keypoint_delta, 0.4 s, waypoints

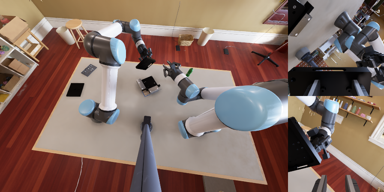R 170 544 503, -40 17 90, 80 -41 44, 28. L 34 607 604, 39 17 -90, 69 -71 16, 47. Camera 842, 0 91 42, 100 0 0

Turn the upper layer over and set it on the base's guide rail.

R484512509484461497480453494 L522507510515478517520441493
